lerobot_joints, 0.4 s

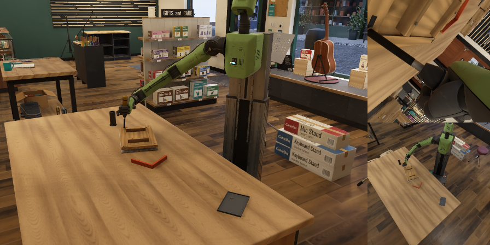R joints -13 57 62 32 -45, 485 -613 159, 84 -54 -3, 52 81 -27, 0, tips 35 65 102, 20 39 66, 6 38 66, -10 36 59. Torso joints 747. Base. Camera 1852 636 750, -82 -46 -34, -50 87 1
{"j1.pos": -12.6, "j2.pos": 57.1, "j3.pos": 62.0, "j4.pos": 31.8, "j5.pos": -45.1, "grip.pos": 0, "thumb_x.pos": 35.0, "thumb_y.pos": 64.6, "thumb_z.pos": 102.2, "index_x.pos": 20.3, "index_y.pos": 38.9, "index_z.pos": 65.9, "middle_x.pos": 5.5, "middle_y.pos": 37.9, "middle_z.pos": 65.5, "ring_x.pos": -9.7, "ring_y.pos": 35.6, "ring_z.pos": 59.4, "t1.pos": 747.2, "forward.pos": 0.0, "left.pos": 0.0, "turn_left.pos": 0.0}

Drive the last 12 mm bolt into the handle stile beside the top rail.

{"j1.pos": -14.9, "j2.pos": 57.3, "j3.pos": 71.5, "j4.pos": 17.7, "j5.pos": -53.4, "grip.pos": 0, "thumb_x.pos": 34.7, "thumb_y.pos": 65.4, "thumb_z.pos": 101.7, "index_x.pos": 21.2, "index_y.pos": 47.1, "index_z.pos": 57.2, "middle_x.pos": 6.1, "middle_y.pos": 46.0, "middle_z.pos": 60.7, "ring_x.pos": -10.6, "ring_y.pos": 43.6, "ring_z.pos": 54.3, "t1.pos": 747.2, "forward.pos": 0.0, "left.pos": 0.0, "turn_left.pos": 0.0}
